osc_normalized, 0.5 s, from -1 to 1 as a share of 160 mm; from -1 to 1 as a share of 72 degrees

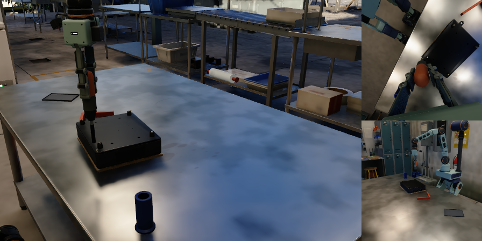R 409 -151 259, -1 0 -100, 70 71 -1, 37. Base. Camera 84 -1020 532, 55 75 -38, 81 -59 -1

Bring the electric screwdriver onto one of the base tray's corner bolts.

[0.028, -0.003, -0.050, 0.004, 0.006, 0.000, 0.98, 0.000, 0.000, 0.000]
